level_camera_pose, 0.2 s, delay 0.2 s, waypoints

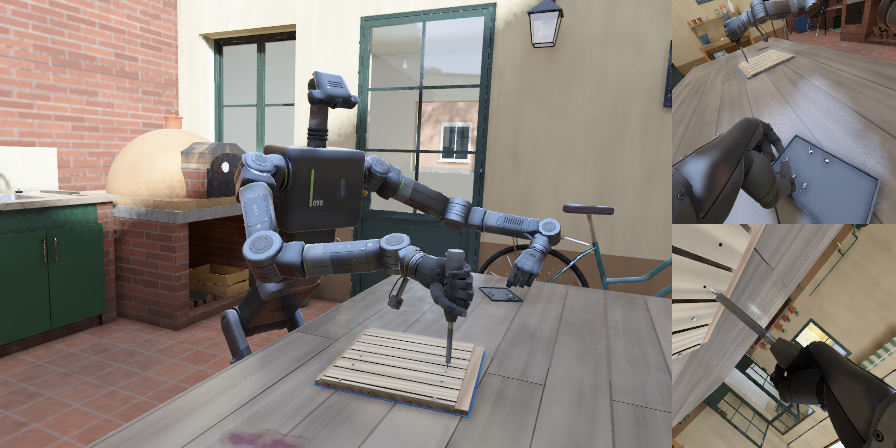R 231 265 882, -4 9 -100, 98 18 -2, 0, tips 35 63 102, 20 36 70, 5 35 70, -9 31 66, -21 29 64. L 555 402 1529, -33 93 15, 53 5 85, 6, tips 17 -32 106, 18 -62 108, 6 -43 74, -10 -40 67, -22 -39 59. Base. Camera 1198, 0 14 99, 100 -3 0
R558566470496509400598518498000t500500500i500500500m500500500r500500500l500500500 L639600632467593515553505585006t500500500i500500500m500500500r500500500l500500500 B500500500

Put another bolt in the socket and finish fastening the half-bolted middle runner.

R558566471497510401598518499000t499502499i502509485m500508489r498512484l498511482 L644602638477597512566507575006t500501500m500500499
